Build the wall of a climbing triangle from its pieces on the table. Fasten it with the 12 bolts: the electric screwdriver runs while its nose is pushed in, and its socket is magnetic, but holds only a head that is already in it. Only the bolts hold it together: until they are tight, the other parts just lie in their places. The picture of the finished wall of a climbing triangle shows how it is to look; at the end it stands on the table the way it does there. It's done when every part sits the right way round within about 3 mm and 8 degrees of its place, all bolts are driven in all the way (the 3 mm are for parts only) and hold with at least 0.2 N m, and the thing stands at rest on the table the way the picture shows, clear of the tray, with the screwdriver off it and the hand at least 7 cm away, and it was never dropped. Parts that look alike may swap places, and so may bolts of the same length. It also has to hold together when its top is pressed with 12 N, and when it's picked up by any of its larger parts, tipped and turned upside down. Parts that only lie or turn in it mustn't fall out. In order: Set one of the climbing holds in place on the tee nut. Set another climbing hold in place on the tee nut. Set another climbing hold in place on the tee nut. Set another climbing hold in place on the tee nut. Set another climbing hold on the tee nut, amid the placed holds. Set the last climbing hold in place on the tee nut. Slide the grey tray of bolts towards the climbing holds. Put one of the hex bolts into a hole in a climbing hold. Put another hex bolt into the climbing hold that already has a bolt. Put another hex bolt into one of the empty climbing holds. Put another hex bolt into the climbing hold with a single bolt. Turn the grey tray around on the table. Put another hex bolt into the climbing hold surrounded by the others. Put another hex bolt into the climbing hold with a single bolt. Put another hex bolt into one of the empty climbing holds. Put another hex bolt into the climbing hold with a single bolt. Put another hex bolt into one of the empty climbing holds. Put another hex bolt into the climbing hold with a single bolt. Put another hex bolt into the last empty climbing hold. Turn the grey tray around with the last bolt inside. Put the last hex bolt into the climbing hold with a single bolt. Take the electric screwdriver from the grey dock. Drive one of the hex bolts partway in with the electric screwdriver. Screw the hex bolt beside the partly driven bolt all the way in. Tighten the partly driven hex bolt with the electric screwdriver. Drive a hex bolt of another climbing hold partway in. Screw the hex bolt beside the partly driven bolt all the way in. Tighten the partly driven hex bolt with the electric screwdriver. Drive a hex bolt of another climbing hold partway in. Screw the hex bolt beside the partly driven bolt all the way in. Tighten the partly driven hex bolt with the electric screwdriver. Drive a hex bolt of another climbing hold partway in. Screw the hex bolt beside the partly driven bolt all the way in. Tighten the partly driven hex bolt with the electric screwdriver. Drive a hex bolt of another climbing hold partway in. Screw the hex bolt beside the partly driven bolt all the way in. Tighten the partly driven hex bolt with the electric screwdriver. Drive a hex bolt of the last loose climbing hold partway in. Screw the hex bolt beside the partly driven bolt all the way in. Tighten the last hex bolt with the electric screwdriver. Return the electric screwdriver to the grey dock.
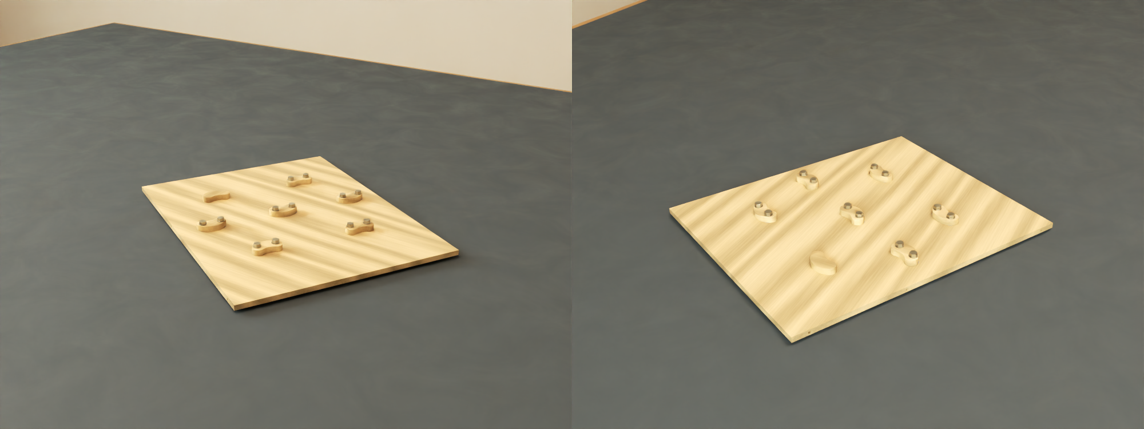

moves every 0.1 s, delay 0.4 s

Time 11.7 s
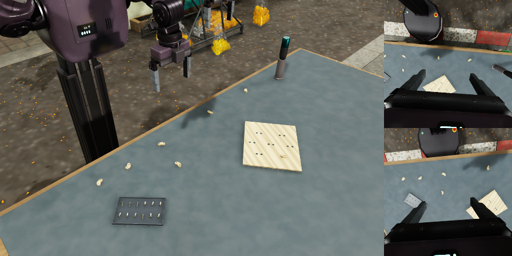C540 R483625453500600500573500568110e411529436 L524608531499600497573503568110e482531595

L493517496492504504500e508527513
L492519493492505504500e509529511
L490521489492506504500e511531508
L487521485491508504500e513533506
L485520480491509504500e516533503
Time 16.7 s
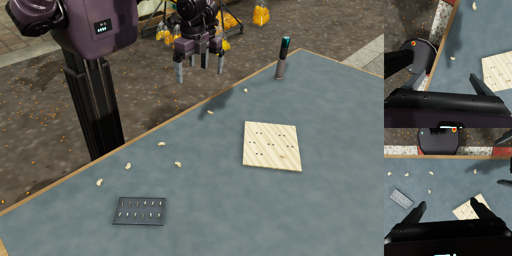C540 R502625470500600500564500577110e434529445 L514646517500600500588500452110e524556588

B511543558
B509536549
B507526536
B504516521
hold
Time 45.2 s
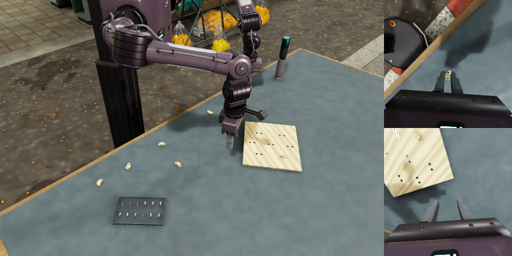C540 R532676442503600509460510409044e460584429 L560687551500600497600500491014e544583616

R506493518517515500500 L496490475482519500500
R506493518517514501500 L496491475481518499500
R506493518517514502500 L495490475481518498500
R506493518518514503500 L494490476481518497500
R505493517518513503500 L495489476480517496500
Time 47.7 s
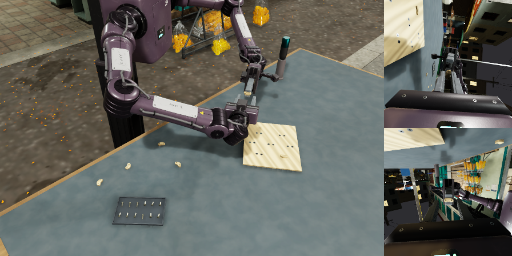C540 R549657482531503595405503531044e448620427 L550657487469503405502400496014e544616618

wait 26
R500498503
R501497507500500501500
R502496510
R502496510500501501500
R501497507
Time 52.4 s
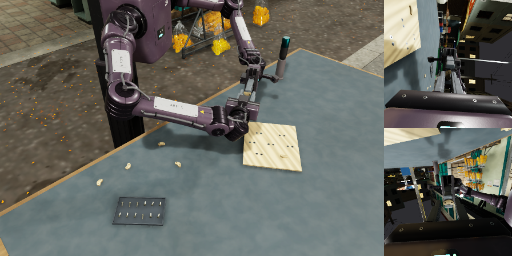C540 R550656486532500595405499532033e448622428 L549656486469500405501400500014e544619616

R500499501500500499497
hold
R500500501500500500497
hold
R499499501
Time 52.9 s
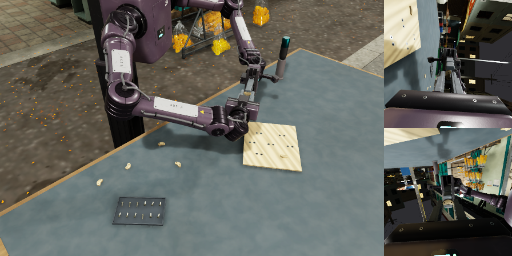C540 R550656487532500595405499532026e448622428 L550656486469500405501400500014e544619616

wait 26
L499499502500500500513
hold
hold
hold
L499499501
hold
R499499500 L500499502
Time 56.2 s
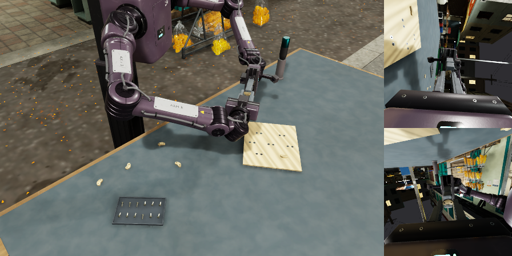C540 R550656487531500595405499531026e448623428 L549657486469500405501400500014e544619617

R497499496 L501499507
R495500491498500500500 L503499513500500499500
R496502487495500501500 L503498520504500498500
R499505485491500502500 L501497526509500497500
R502510486485500504500 L497494530514500495500
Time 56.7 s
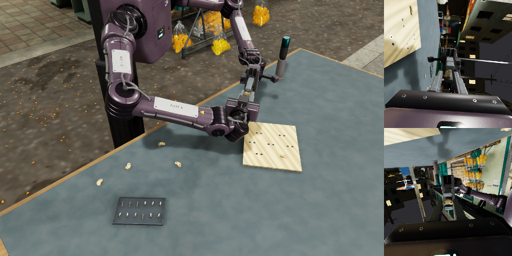C540 R550656485532500595405499532026e448622427 L550656487469500405501400500027e544618617

R505513486479500505500 L492493532519501494500e497453524
R505515485476499505500e518472498 L490492533522501493500
R504516484475499506500 L490492534523500492500e490451519
R504516483474499507500 L490492535524500492500
R506512481474499506500 L490487535524501492500
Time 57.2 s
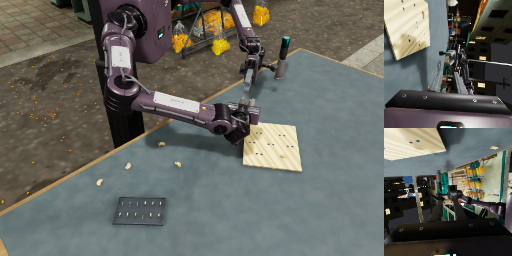C540 R550659478532518593405501532026e449616426 L550655499469517406495402483027e544608627

R506514480474498507500 L488489537524501492500e486466511
R505514479475498507500 L488489538524500492500
R506513480475498507500 L488490538525500492500
R505514480474498507500 L488490538525501492500
R505513479474498507500 L488488537524501492500
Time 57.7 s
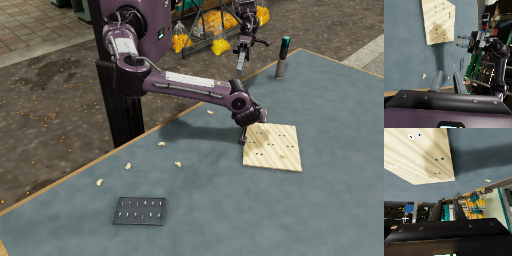C540 R553668468525562574404505529026e458603426 L544650518475559424482420443027e537583639

R504512478475498507500 L489486536524500492500
R504511480476498507500 L490485536525500492500
R504512481477498507500e532489524 L491485536524500493500e483465478
R504515484481499506500 L492485533522500493500
R503518489485499505500 L493487528519500494500
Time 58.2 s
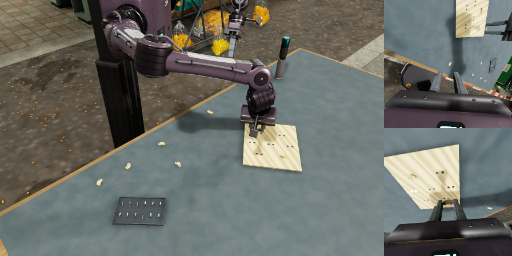C540 R556676455512592537403504522026e472592433 L538644538487590458472456415027e528565641

R501523493490499503500 L494491520513500496500
R500524497495499501500 L496496512508501498500
R499519500 L497499506
R499512500 L498499502501500500500
R499505501
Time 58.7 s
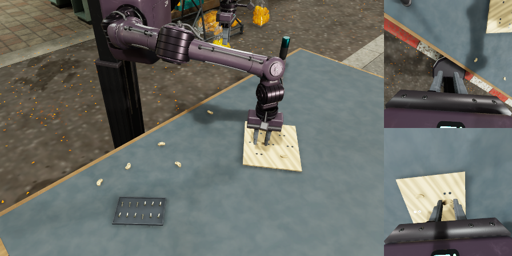C540 R558684446501600503402500519026e486588443 L534637556499600495469495405027e519549632

hold
hold
hold
hold
hold
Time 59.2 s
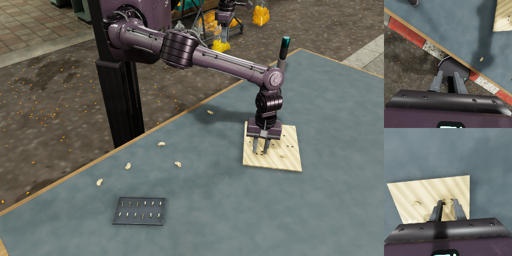C540 R558692445500600501402500518026e489593445 L533636558500600500469500405027e518547631

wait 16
R499500501
R498502500500501500500
R498503500
R498503500500501500500
R499502500499501500500
R499501500
R499500501500500500500
hold
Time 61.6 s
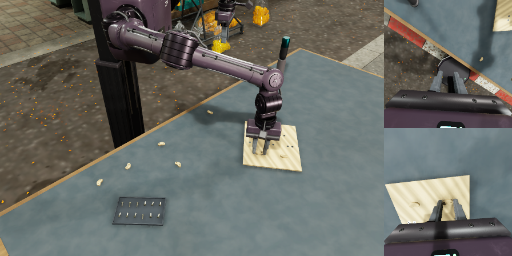C540 R558693445500600501402500519026e489593445 L533636558500600500469500405027e518547630

hold
hold
hold
hold
hold
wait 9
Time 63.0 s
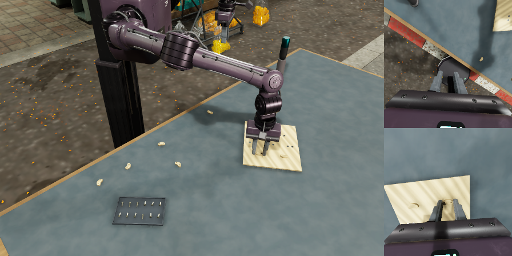C540 R558694445500600500402500520026e489594445 L533636558500600500469500405027e518547630

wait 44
R499499500500500500514
hold
R499499501
hold
hold
hold
hold
R499497501
R499493501
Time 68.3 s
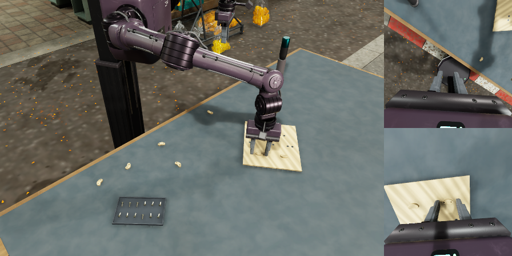C540 R558694445500600500402500520040e489594445 L533636558500600500469500405027e518547630

R499486500
R499479501
R499480501
R499486500
R499494500
hold
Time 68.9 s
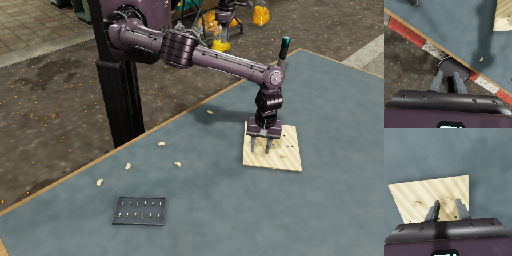C540 R558690445500600500402500520040e489592445 L533636558500600500469500405027e518547630

R499499501
hold
hold
hold
hold
R499499500
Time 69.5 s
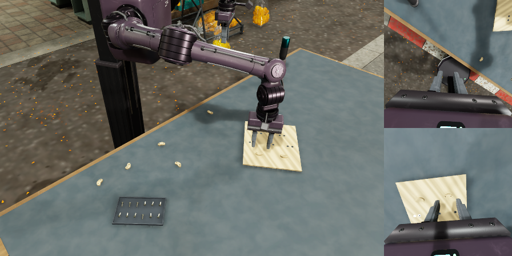C540 R558685445500600500402500520040e488590444 L533636558500600500469500405027e518547630

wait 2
B500500499
B500501493
B500501482
B500502471
B500503461
B500503451
B500503443
B501504436
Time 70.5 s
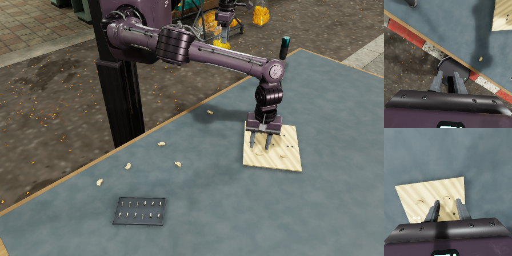C540 R556685443500600500402500522040e485590443 L534636556500600500466500406027e520547629

B501505430
B500505426
B500505424
B501505423
B501505423
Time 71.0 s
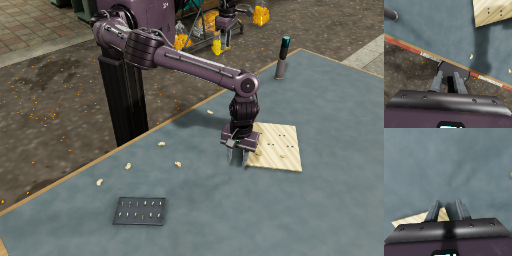C540 R532685423500600500409500541040e463590438 L532636539500600500449500414027e533547613

B500505426
B500505430
B501504435
B501503442
B500503451
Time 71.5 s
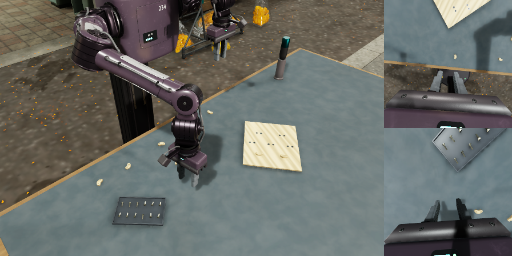C540 R490685404500600500424500565040e428590438 L524636515500600500426500433027e546547586

B500503460
B500502470
B500501481
hold
hold
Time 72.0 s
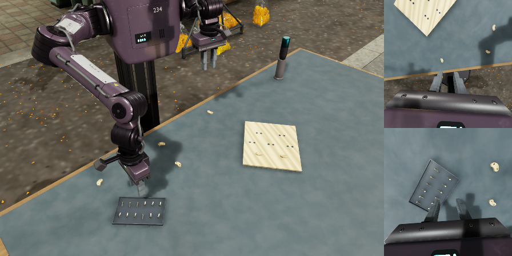C540 R454685398500600500442500581040e402590446 L512636497500600500412500452027e551547561

hold
hold
hold
hold
hold
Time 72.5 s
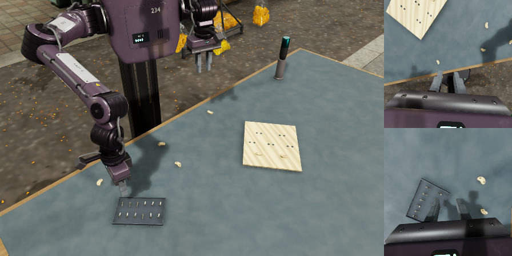C540 R444685398501600500447500585040e395590449 L509636493500600500410500457027e551547555

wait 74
R500499501500500500497
R498499503500498500500
R495499505500495500500
R489499508500490500500
R484499513500485500497
R479498517500481500500
R477497518500477500497
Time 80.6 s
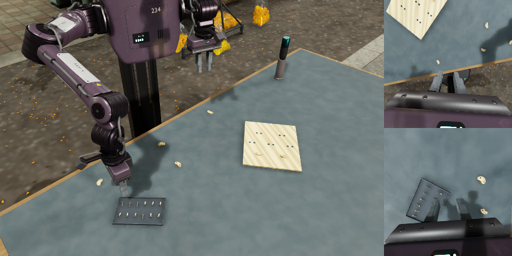C540 R444685398500600500446500584040e395589449 L509636494500600500410500457027e551547555

R475498519500476500500
R475499518500476500497e472500508
R477500517500478500500
R480502515500481500500
R485508512500486500500
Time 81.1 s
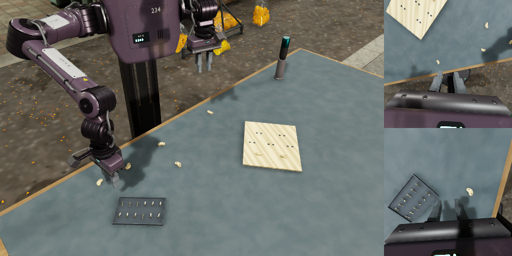C540 R433684406500600500420500560031e380586452 L509636494500600500410500457027e551547555

R490515510500490500500
R494517506500494500500e497513499
R496513503500498500503
R498507502
R500501501
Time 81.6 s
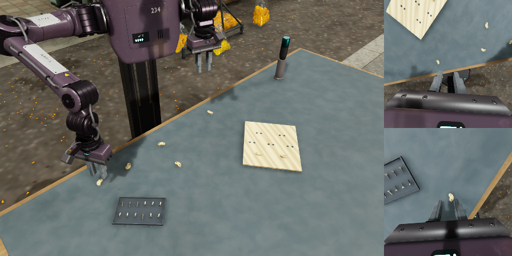C540 R423686413501600500405500530028e370586456 L509636494500600500410500457027e551547555

hold
R500499501500500500503
R500499501500500500497
hold
hold
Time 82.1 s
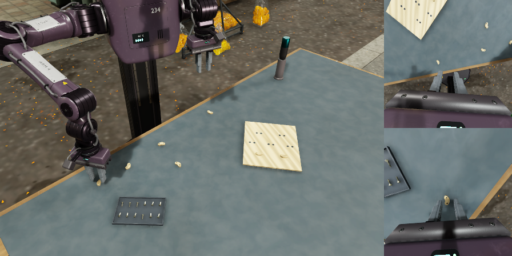C540 R421692414500600500403500525028e368590456 L509636493500600500410500457027e551547555

hold
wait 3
R500499501500500500503
hold
hold
hold
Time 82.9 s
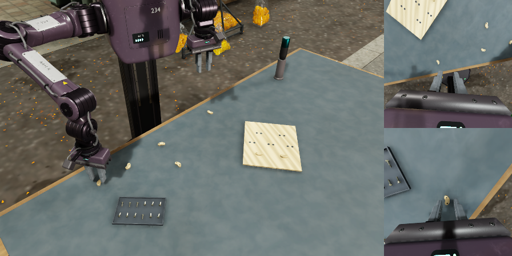C540 R421692414501600500403500525028e368590456 L509636494500600500410500457027e551547555

R501499502500500500503
R501499502500500500497
R500499501
hold
hold
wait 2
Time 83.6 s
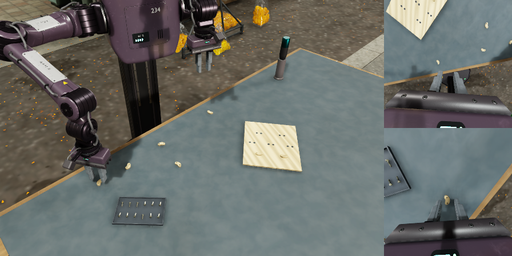C540 R421692414501600501403500525031e368590456 L509636494500600500410500457027e551547555

hold
hold
hold
R500499501500500500503
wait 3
R500499501499500500497
R501500501
R501503501
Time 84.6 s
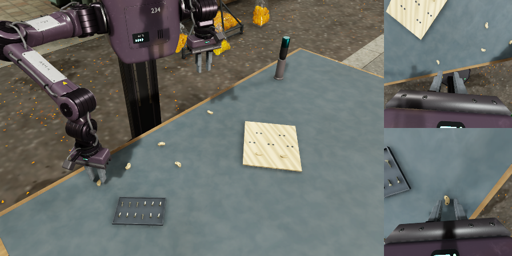C540 R421692414501600501403500525028e368590456 L509636494500600500410500457027e551547555

R502506501500499501500
R502507500
R501506500
R500503501
hold
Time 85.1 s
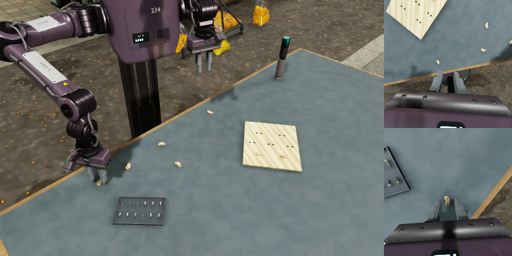C540 R421693414500600500403500525028e368591455 L509636494500600500410500457027e551547555

R500499501500500500497
hold
R500499501500500500497
hold
R500499501499500500497
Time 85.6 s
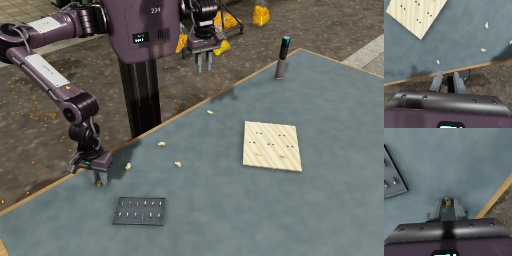C540 R422696414500600500403500524025e370592455 L509636494500600500410500457027e551547555

hold
R501499501500500500497
hold
R500499501500500500497
hold
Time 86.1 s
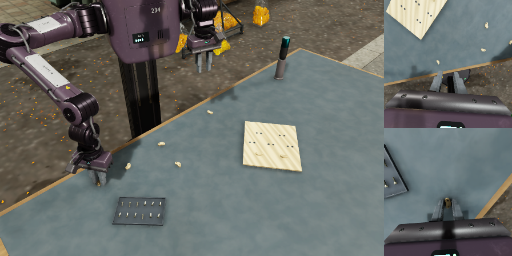C540 R422696414500600500403500524019e370592455 L509636494500600500410500457027e551547555

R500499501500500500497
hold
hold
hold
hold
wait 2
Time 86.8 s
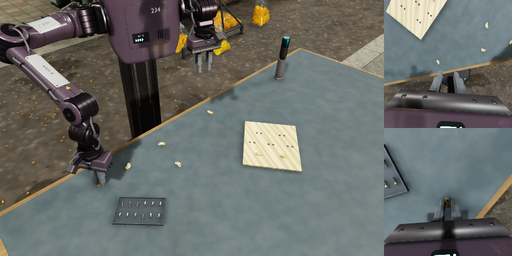C540 R422696414500600500403500524013e370592455 L509636494500600500410500457027e551547555

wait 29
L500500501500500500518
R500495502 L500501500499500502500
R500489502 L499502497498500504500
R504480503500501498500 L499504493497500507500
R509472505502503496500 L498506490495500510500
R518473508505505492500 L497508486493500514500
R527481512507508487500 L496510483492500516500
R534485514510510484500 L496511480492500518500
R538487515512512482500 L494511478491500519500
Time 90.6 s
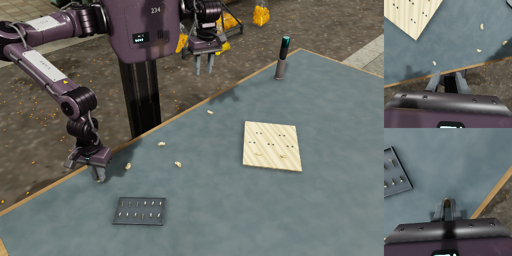C540 R423690415502600501403502525014e368590455 L508638491492600496410491458044e554549555

R541487517513512481500 L494510477490500519500
R541487519513512481500 L494509478491500519500e518536504
R539486519515512481500 L494510479491500520500
R538486519516511482500 L494510480490500520500
R538485517516510482500 L495509480490500519500
